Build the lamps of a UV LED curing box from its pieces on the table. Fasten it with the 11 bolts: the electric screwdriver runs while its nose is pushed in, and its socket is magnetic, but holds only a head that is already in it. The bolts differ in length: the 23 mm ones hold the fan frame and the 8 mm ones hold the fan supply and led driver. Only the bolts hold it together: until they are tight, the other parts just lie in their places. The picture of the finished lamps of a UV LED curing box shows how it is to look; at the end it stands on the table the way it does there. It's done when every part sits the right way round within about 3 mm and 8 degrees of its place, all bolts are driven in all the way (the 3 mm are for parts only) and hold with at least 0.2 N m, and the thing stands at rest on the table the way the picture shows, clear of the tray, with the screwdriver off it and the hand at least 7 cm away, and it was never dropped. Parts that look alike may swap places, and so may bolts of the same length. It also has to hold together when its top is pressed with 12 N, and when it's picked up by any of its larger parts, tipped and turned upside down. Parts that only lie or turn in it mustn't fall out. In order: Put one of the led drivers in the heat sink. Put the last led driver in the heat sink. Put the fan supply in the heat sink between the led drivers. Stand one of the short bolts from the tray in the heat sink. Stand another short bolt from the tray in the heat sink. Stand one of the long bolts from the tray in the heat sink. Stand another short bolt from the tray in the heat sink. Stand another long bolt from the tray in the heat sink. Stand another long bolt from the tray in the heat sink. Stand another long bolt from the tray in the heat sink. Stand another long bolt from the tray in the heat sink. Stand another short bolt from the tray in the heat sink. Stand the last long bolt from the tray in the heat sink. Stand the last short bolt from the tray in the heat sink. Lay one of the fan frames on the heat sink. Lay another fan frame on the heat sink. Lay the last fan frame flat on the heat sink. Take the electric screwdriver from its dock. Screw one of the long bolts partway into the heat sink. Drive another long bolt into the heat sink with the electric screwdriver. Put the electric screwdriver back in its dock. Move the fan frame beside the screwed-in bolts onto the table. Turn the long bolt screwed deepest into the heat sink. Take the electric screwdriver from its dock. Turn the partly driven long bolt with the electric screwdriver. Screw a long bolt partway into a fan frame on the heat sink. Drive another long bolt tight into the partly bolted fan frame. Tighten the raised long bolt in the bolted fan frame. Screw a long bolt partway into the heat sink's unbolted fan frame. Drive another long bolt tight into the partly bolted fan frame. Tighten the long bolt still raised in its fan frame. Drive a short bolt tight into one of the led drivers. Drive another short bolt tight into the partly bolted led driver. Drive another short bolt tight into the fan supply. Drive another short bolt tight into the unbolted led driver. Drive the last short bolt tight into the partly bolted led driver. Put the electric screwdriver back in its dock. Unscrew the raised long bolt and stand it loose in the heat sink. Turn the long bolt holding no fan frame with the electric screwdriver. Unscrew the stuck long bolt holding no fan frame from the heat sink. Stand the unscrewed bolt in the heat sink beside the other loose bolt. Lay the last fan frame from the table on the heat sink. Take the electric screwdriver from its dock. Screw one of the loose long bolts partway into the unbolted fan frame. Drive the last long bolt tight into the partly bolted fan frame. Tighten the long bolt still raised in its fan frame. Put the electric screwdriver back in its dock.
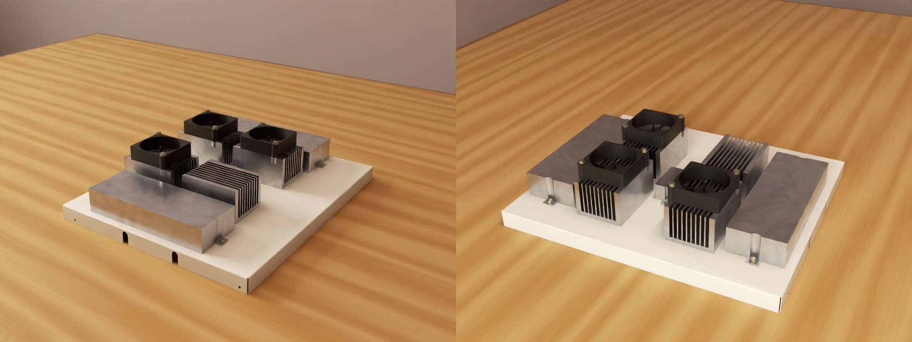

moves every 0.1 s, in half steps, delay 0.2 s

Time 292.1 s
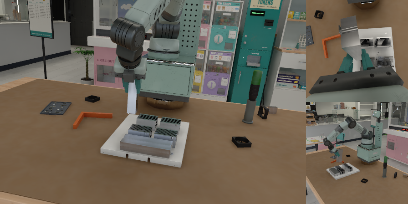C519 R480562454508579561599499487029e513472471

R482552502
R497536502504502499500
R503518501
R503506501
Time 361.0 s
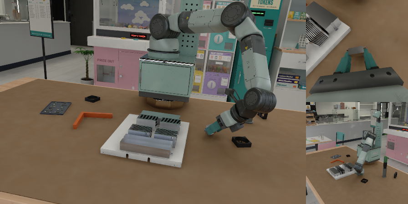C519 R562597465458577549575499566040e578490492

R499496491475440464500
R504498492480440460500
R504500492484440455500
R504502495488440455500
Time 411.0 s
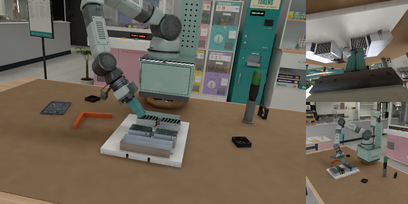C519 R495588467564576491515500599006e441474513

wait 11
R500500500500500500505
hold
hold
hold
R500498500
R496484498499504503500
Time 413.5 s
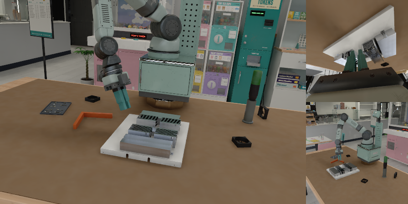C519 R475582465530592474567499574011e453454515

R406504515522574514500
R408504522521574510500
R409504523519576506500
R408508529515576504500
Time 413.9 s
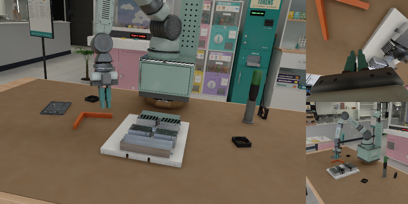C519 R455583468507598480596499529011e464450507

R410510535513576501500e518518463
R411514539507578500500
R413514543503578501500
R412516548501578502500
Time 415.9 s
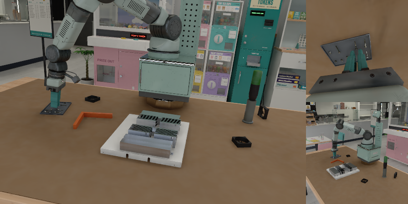C519 R397600504488599500501500400011e451475497

hold
R499500498
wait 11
R500502500
R503510501
R503516501
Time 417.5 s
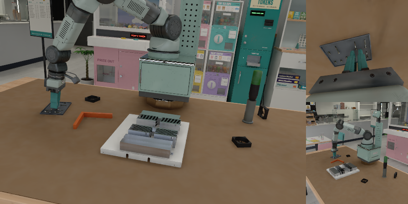C519 R397600504488599500501500400011e451476497

R500518500
R498514501
hold
hold
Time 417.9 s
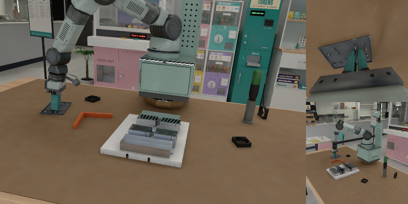C519 R397603504488599500501500400011e450478497

R500502500500502500495
hold
hold
hold
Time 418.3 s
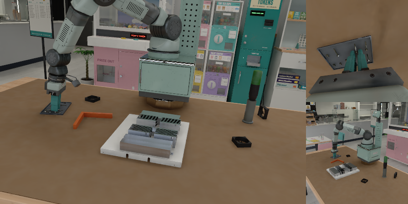C519 R397604505488599500500500400007e450478497

hold
R499502498500498500497
hold
R500502500
hold
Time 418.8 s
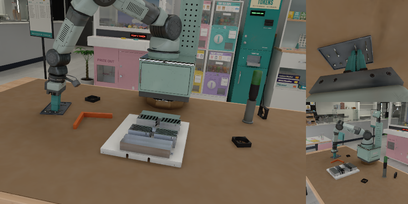C519 R397604504488599500501500400006e450478497

hold
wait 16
R500492500
R502474499
R511458488498490501500
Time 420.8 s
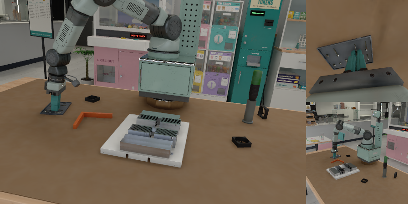C519 R397603504488599500501500400006e450478497

R530452470500472500500
R552452448500452500500
R568460437500436500500
R577468433500428500500e542450501
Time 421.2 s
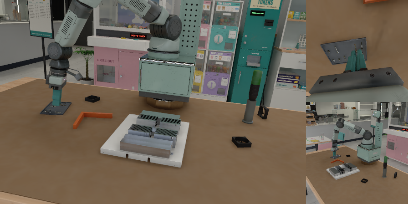C519 R403594498488599497519500402006e456468497

R582472432500424500500
R587474433500422500500
R590476441500424500500
R596480446500422500500
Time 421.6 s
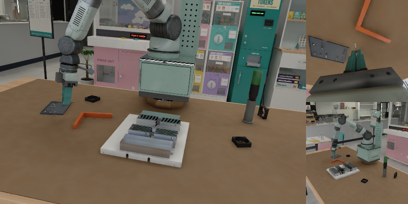C519 R420588485491599491567500426006e464458498

R602482450500420500500
R600482456499422498500
R599480461497422499500
R592482468491424501500
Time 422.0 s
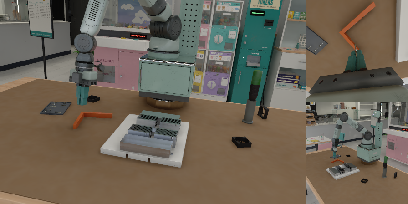C519 R440584474497599488596500473006e470451500

R596486471486422497500
R597488475482424495500
R597488479480424492500
R595490486478426489500
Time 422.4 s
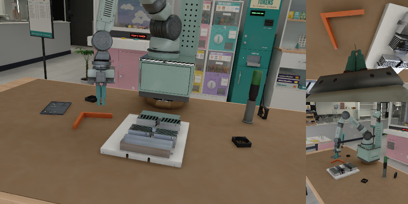C519 R460581468506598480596500528006e467447507

R594490489476426483500
R593492495475428478500
R592494503478430474500
R593496512479430469500e437556521
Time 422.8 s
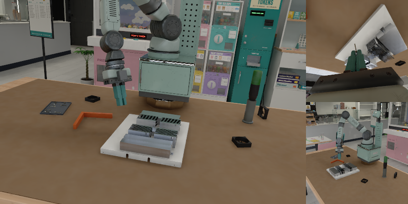C519 R479579466528592473569500572006e455451516

R588500515484432465500
R569508513489444469500
R543520510494464480500
R518524505497484488500
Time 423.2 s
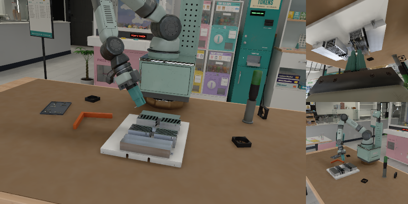C519 R497579468558580483528500596006e445463517

R507518503
R501510502
R500506500
R500506500
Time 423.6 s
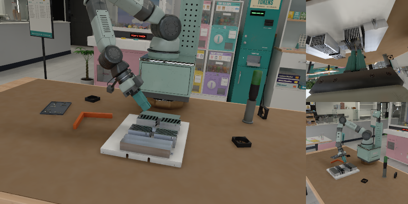C519 R499582469563576486521500598006e441469516

R498506501
hold
R500502500
hold
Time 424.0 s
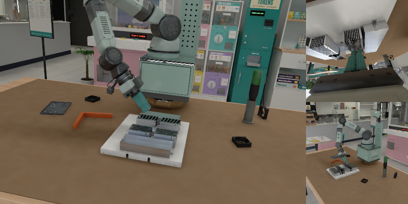C519 R499583469563576486521500598006e441470516

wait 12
R500500500500498500500
R501502502
R499506503501498502500
R499508503501498502500
R500510500
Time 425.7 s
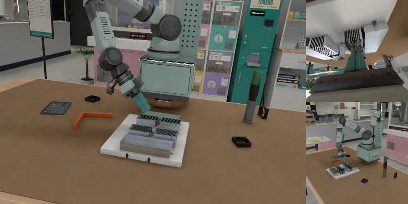C519 R499584469563576487521500598006e441470515

R500510500
R500510500
R500512500
R501512502
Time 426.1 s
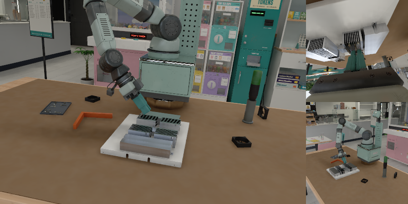C519 R499586470563577488520499598006e441472514

R500510500
R500510500
hold
R500500500
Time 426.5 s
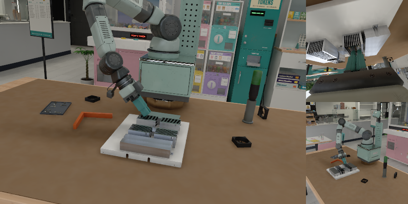C519 R499588470563577488520500598006e440473514

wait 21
R500500500500500500505
hold
hold
hold
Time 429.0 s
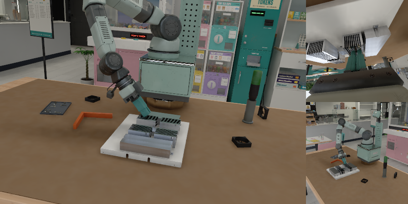C519 R499588470563577488520499598006e440473514

R499496503
R498480504
R488466511500498500500
R461466529500496500500
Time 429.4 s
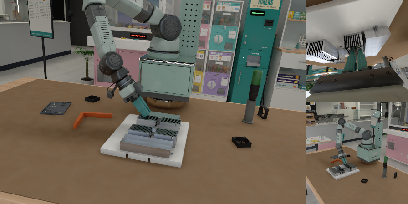C519 R499587470563577488520499598011e441472515

R435474547499494498500
R416486558499492498500
R405494560500490500500
R402502555500488500500
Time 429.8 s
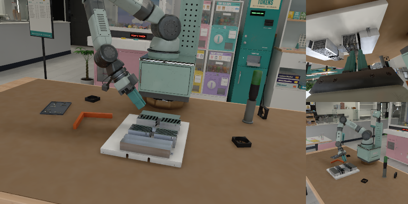C519 R490581477564576489517500599011e439466526

R398506550500488500500e486504536
R398510546501490502500
R396512542502490503500
R396516542502490511500
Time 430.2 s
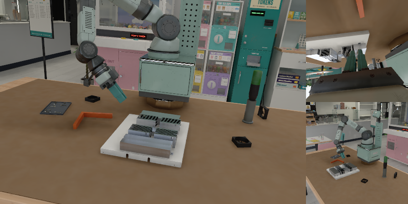C519 R469581488564577494509500600011e435467534

R393518542501492516500
R393518539500492522500
R393516539501492523500
R392518540501492526500
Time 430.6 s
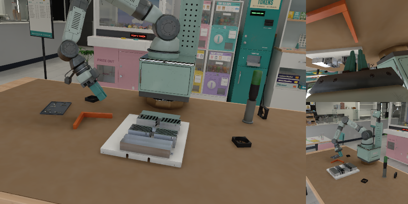C519 R447584497558581498503500600011e433469539

R390520544499494527500
R391520546500494529500
R387520548499494530500
R393520546499494530500
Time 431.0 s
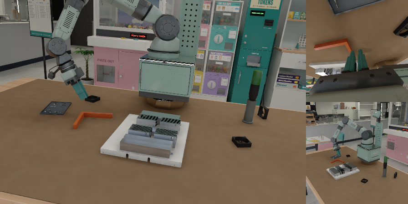C519 R425588505542591501498500600011e432470542

R396522549499496530500
R408524546498496528500
R423526540498496526500
R449530528500496517500
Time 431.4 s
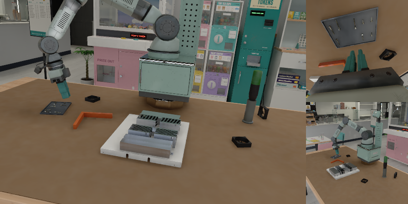C519 R403592515523597501494500600011e431472546

R471528515500498510500
R489522505
R497512502
R500506500
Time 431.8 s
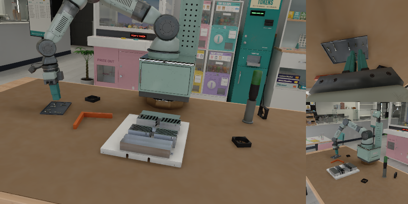C519 R393598520513599501492500600011e429476547

R502506499
R501506497
R501506497
hold
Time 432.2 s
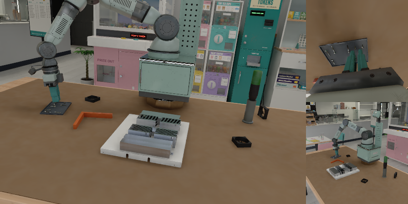C519 R393600520512599501492500600011e429477547

hold
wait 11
R500502500500502500500
R500506500500504500500
R499510498
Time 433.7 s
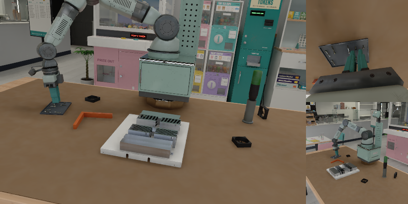C519 R393600520512599501492500600011e428478546

R501512497500502500500
R502512499500502500500
R502512499
R500510500
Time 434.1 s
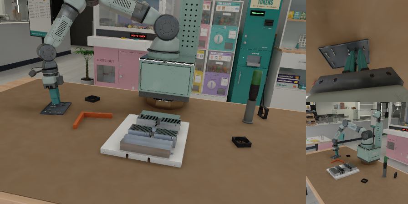C519 R393602520512599501494500600011e428479546

hold
hold
R500502500500500500495
hold
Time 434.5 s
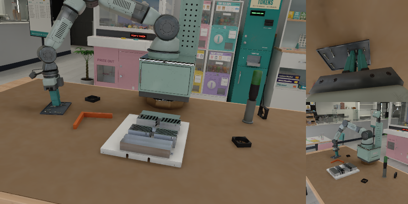C519 R393604520512599501495500600011e428480546

hold
hold
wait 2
R500502500500500500497
hold
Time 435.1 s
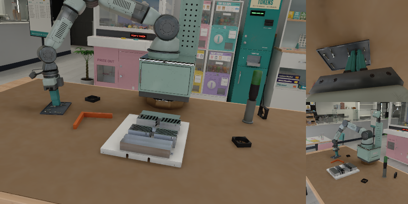C519 R393604520512599501495500600006e428480546

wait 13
R500498500
R500482500
R505464497
R529454482501502497500
R560456467500504493500
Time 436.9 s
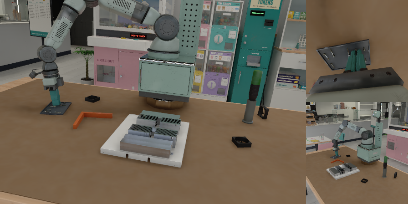C519 R393601520512599501495500600006e429477546

R583462451500504490500e528450466
R594468446501504487500
R600474444501506487500
R604478446501506487500
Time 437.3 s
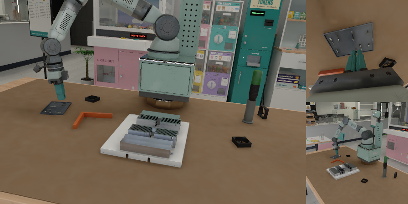C519 R407593512517599500497500600006e434467540

R605480448500506486500
R608480448499506484500
R605480452499506484500
R608480453500506483500
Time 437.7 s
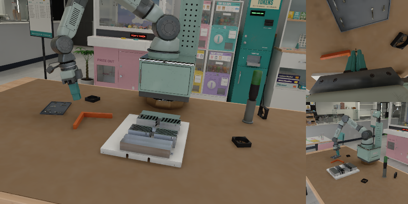C519 R428588501526597500502500600006e439461534

R610480452500508483500
R610482452499510481500
R613480449498510479500
R610480452498508479500
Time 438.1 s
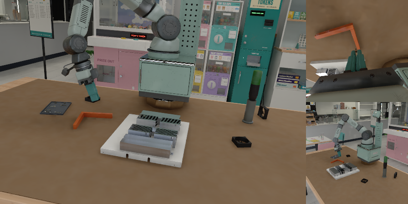C519 R450584491537593498507499600006e442458529

R603482449496508481500e506506477
R604486443497510478500
R601490438497510478500
R599492435495510479500
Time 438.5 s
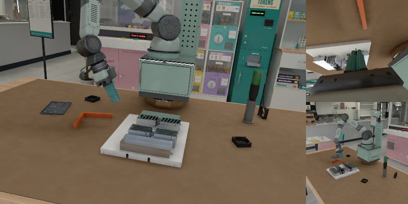C519 R473581481549587494513500599006e444459524

R585498437495508482500
R571506442497508485500
R548518457498506489500
R527526476
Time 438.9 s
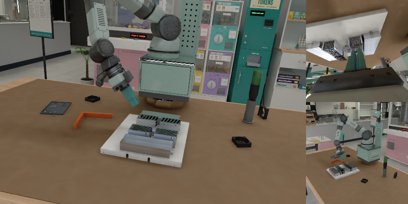C519 R492580468560579489519499598006e442467517

R510522490
R502512499499500498500
R498506501
R498506501
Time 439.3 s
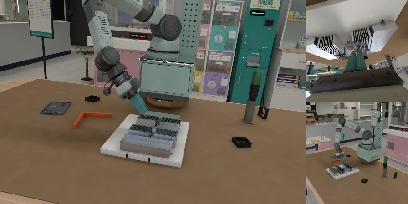C519 R497584463563577487521499598006e441472514

R500506500
R500506500
hold
hold
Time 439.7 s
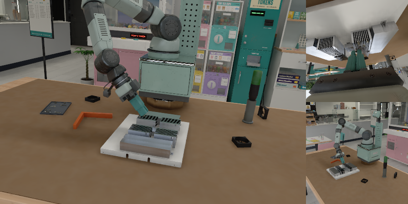C519 R497585464563576487521499598006e440473514

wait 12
R501504502
R501506502
R501508502
R501508502
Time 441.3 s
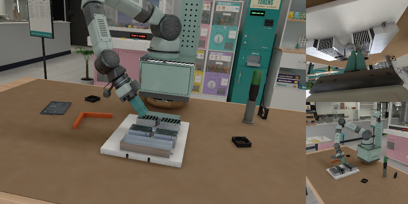C519 R497586464563576487521499598006e440474514

R500508500
R500508500
R500510500
R500508500
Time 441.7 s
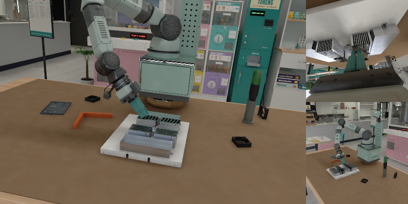C519 R497587464563576487521499598006e440475513

R500500500
hold
hold
hold
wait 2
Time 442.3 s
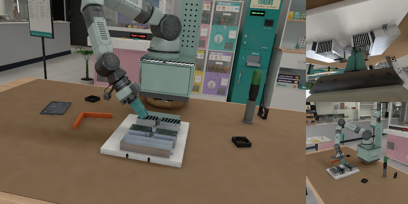C519 R497588464563576487521499598006e440476513

hold
R500500500500500500505
hold
hold
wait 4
